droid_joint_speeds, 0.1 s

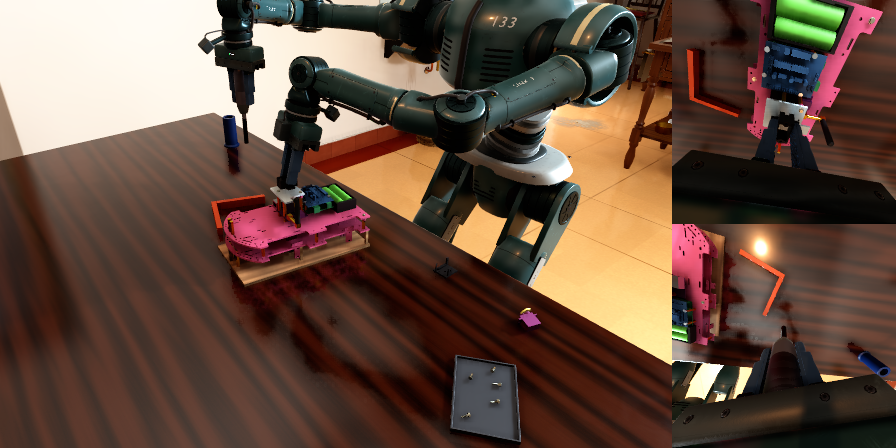R joints 85 70 -74 97 -90 102 6, 446 -403 253, 0 0 -100, 34 -94 0, 31. L joints 75 -10 -76 66 -124 92 -117, 502 -130 169, 25 -4 -97, 15 99 0, 18. Torso joints 389. Base. Camera 1024 696 634, -53 -68 -51, -79 62 0

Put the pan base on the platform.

[0.00, 0.00, 0.00, 0.00, 0.00, 0.00, 0.00, 1.00, 0.00, 0.07, 0.00, 0.07, 0.01, 0.01, 0.00, 1.00, 0.000, 0.000, 0.000, 0.00]
